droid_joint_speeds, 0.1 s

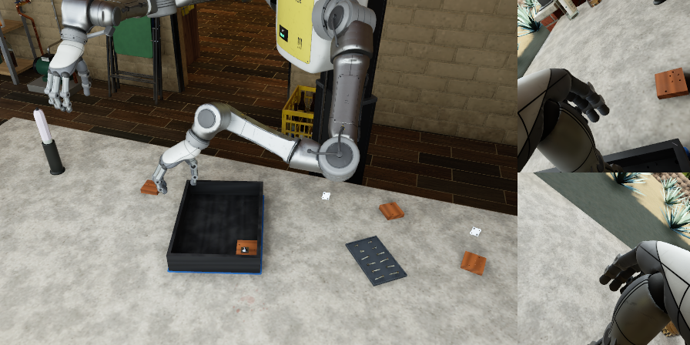R joints 81 26 -59 67 73 -63 11, 808 27 321, 0 0 -100, 71 71 0, 79, tips 11 4 134, 25 98 136, 6 99 136, -11 99 131. L joints 24 42 -37 116 26 -75 42, 611 224 105, -1 -1 -100, -98 21 1, 65, tips 12 -10 134, 25 -92 135, 6 -92 135, -11 -92 131. Torso joints 755. Base. Camera 845 1207 863, -36 -72 -59, -90 44 0

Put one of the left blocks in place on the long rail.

[0.00, 0.00, 0.00, 0.01, 0.00, 0.00, 0.01, 0.24, 0.000, 0.000, 0.000, 0.000, 0.000, 0.000, 0.000, 0.000, 0.000, 0.000, 0.000, 0.000, 0.28, -0.72, -0.22, -0.35, -0.90, -0.90, 1.01, 0.35, 0.000, 0.000, 0.000, 0.000, -0.010, 0.000, 0.000, -0.014, 0.000, 0.000, 0.000, 0.000, 0.000, 0.000, 0.000, 0.00]
